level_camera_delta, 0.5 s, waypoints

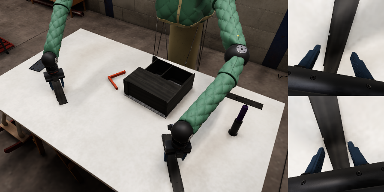R -557 965 1031, -5 100 -2, 89 6 45, 55. L 139 939 514, -6 100 -1, 99 6 10, 72. Base. Camera 1758, 0 71 70, 100 0 0

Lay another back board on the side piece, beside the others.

R500518498500501500501 L499500500 B500500500
